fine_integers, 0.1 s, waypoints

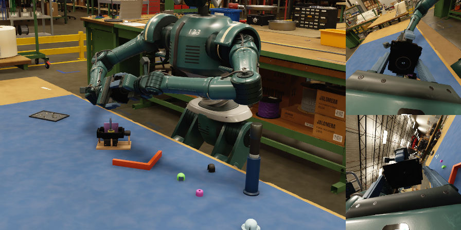R 376 -37 977, 1 95 31, 50 26 -83, 104. L 378 -24 981, 0 -95 -30, -86 15 -48, 71. Base. Camera 1232 1306 1377, -60 -74 -30, -78 63 2
37579,-3671,97705,-12284,-3202,-4586,10373,37756,-2364,98063,10658,-18576,13622,7096,0,0,0

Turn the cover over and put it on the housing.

37730,-5077,97205,-12323,-3246,-4559,10373,37851,-1927,98263,10625,-18611,13595,6157,73,78,0
